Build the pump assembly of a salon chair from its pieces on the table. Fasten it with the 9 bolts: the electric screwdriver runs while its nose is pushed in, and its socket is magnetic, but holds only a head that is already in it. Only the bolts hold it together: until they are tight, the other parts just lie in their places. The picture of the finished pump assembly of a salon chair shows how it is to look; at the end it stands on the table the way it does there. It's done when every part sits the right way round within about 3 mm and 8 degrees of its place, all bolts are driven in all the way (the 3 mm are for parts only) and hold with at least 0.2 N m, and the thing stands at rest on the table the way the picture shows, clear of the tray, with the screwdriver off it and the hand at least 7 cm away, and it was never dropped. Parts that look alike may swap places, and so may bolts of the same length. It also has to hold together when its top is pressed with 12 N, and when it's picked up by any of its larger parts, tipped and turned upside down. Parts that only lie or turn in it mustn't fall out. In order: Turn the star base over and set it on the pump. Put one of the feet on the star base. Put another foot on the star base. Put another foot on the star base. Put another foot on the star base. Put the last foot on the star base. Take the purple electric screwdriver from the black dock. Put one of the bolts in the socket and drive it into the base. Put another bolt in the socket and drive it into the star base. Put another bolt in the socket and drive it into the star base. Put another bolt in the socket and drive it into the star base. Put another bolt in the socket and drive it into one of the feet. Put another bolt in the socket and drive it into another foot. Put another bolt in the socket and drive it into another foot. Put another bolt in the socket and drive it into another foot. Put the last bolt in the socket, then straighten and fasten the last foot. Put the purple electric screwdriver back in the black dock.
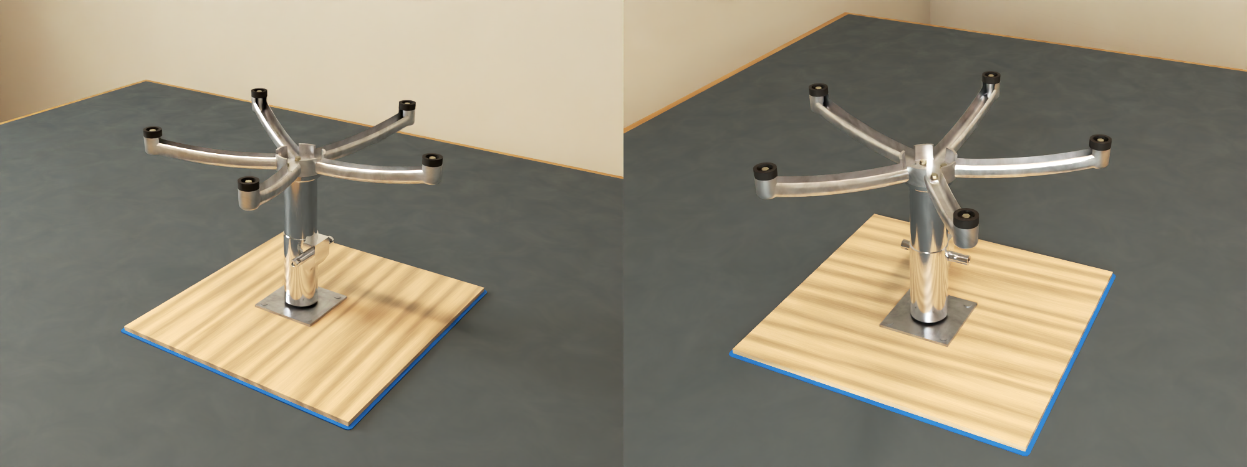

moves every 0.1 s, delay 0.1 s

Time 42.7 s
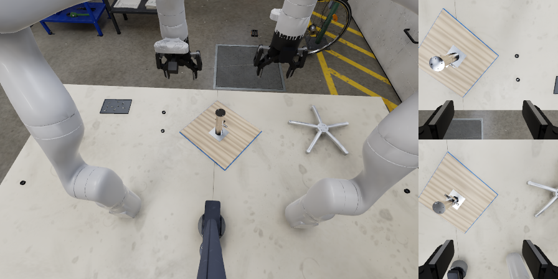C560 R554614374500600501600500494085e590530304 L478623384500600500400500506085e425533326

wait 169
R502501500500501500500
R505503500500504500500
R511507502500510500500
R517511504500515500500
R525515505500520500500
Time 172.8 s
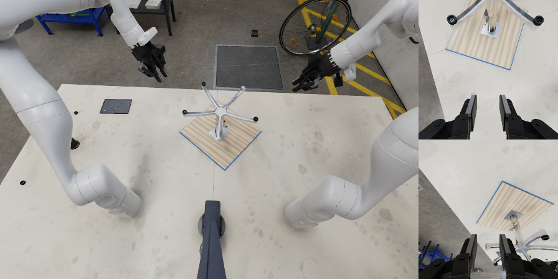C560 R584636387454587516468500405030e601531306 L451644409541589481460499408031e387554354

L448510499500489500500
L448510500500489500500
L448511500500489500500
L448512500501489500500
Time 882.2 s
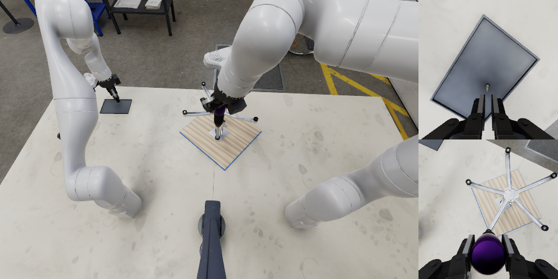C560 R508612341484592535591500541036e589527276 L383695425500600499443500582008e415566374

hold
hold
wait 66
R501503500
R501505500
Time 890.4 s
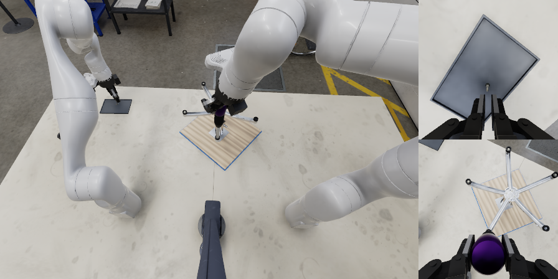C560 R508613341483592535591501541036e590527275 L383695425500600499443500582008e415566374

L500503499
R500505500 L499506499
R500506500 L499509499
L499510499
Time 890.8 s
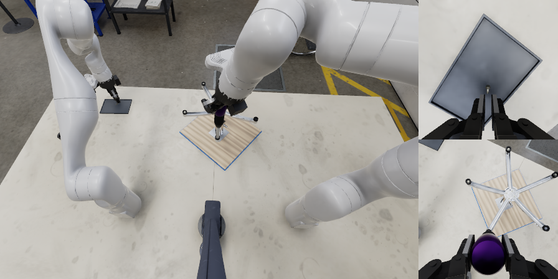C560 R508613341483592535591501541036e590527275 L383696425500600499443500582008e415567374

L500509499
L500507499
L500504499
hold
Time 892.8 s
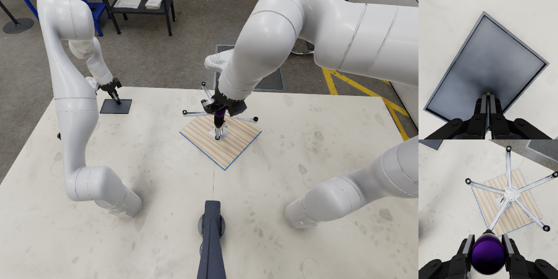C560 R508614341483592535591501541036e589527275 L383699425500600500444500583002e414568375

hold
hold
hold
R501506500
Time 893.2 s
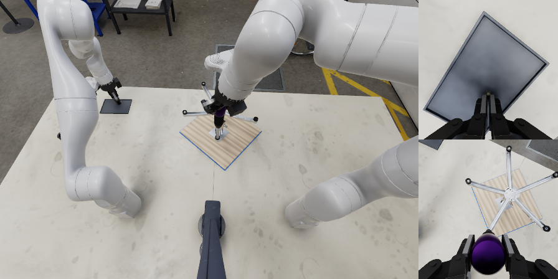C560 R508614341483592535591501542036e589527275 L383699425500600500444500583002e414568375

hold
hold
hold
hold
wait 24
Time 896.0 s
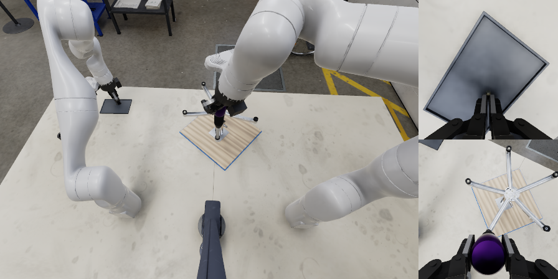C560 R508614341483592535591501541036e589527275 L383699425500600500444500583002e414568375

hold
hold
hold
hold
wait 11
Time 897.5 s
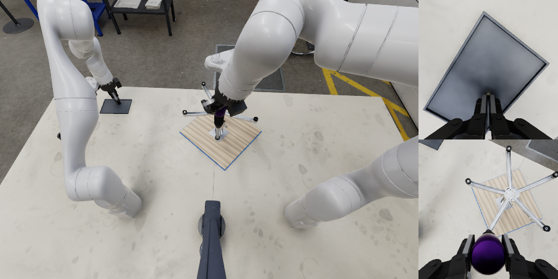C560 R508614341483592535591501541036e589527275 L383699425500600500444500583002e414568375

hold
hold
hold
hold
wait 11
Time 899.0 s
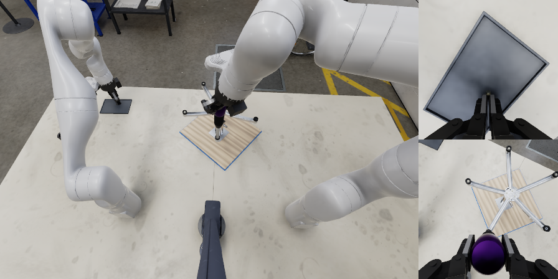C560 R508614341483592535591501541036e589527275 L383699425500600500444500583002e414568375

hold
hold
hold
hold
hold
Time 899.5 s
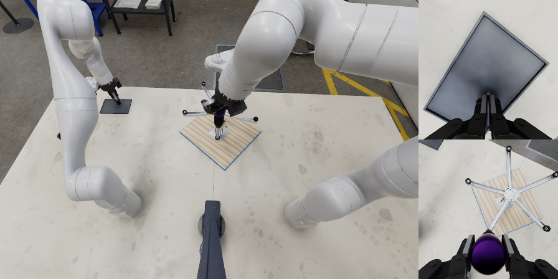C560 R508614341483592535591501541036e589527275 L383699425500600500444500583002e414568375

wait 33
R501505500 L500501499
R501503500 L501498499500501500500
R501500500 L503493497500504498500
R501497500 L507486496500509496500
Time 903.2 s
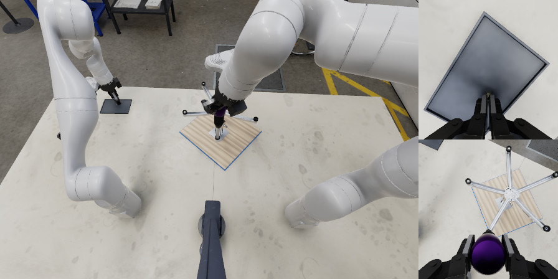C560 R508614341483592535591501541036e589527275 L383699424500600499444500583002e414568375

R498492503 L511482493499515494500
R493487507 L517481489499521492500
R485480515500501499500 L520481487499525491500
R479482520500502500500 L522481486500528489500
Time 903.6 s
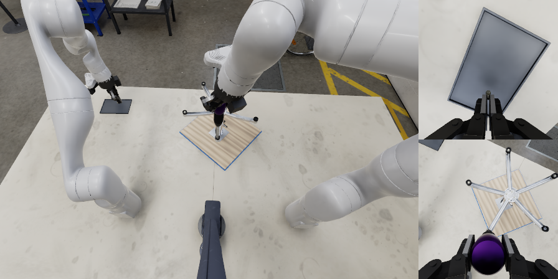C560 R507610342483592535591501541036e589527277 L388692421508600498463505593002e410563370

R472486527500502500500 L525483486501529488500
R466490531 L525483486502528488500
R463493535501501500500 L527484485503527487500
R463495535501502501500 L527484485504527487500
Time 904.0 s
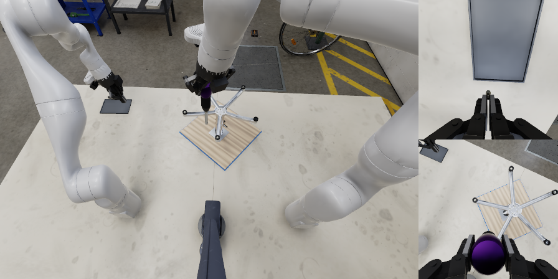C560 R496604353485593534592501539036e580528295 L398685414522597493506506600002e403558365

R463497535 L527485486506527487500
R463499536501501500500 L529486486507527487500
R464500536 L527486486507525486500
R464501534 L528486487508524486500
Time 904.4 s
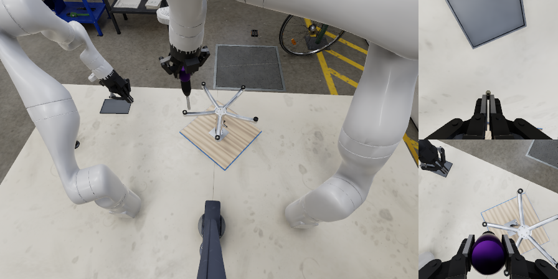C560 R480603369486593535593500537036e566535314 L409678408536593489545494589002e397555359

R467502531 L526488486509524486500
R472504527 L526488488511523486500
R479504521 L526489488512522486500
R486503514 L527489488512522486500
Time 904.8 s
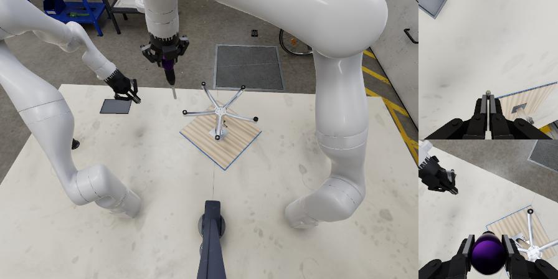C560 R466605382486593535593500537036e550544326 L420673402549586485570471565002e390554356

R491502508 L526489489513522486500
L524490489514521486500
L523490490515520485500
L523490491516520485500
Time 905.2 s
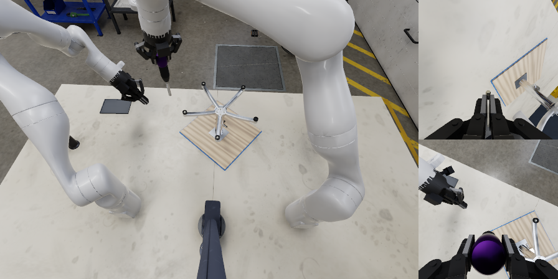C560 R462606387485592536593500537036e545548329 L431668397561577483578446532002e384555353

L523491491516519485500
R500499500 L522491492517518486500
L520492492518517486500
L518490493519517485500
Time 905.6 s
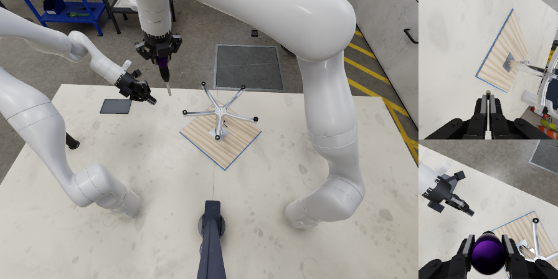C560 R462606387485592536593500537036e546548329 L440665394571567481568427495002e376558352

L518491493519516485500
L517492494520515485500
L515492494520515485500
L513493494521514486500
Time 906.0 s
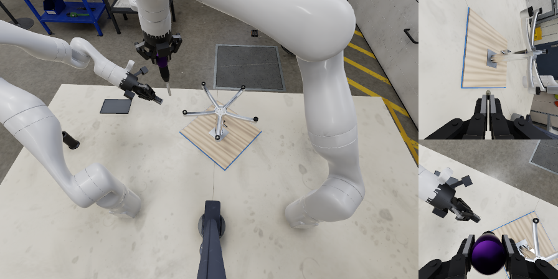C560 R462606387485592536593500537036e545548329 L448661391580556480545421458002e367563351

L513493495522513485500
L511493496523513485500
L509494496524512485500
L507494497524511485500
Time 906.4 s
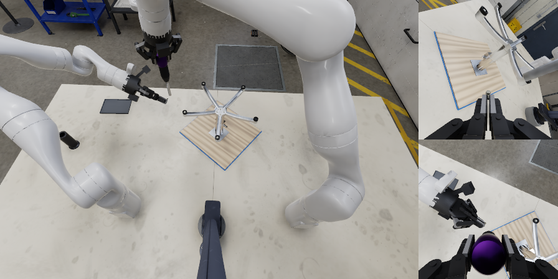C560 R462606387485592536593500537036e545548329 L454658389587544479516434427002e356573351

L505494498524511485500
L503494499525510485500
L502495499525509485500
L501496499522507487500
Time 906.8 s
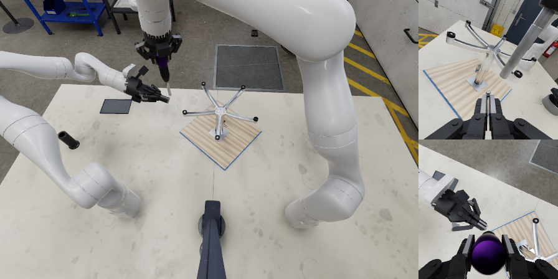C560 R462606387485592536593500537036e545548329 L457655388592532478491464407002e346587350

L500497500519506489500
L498498500514505492500
L498498500509503494500
hold
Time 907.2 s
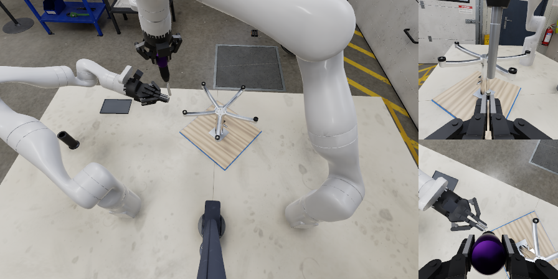C560 R462606387485592536593500537036e545548329 L457654388595522477478494403002e339600350

L500501500501501499500
L501500500
hold
hold
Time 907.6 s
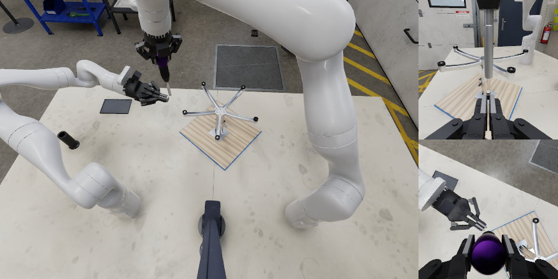C560 R462606387485592536593500537036e545548329 L456654388595520477476499403002e338603350

hold
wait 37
L501499500
L502499499
L505497498
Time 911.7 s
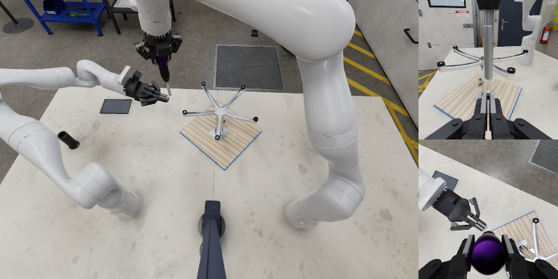C560 R462606387485592536593500537036e545548329 L457653388595520476476499403002e338603350

L506495498
L506495499
L504496499
L503496499
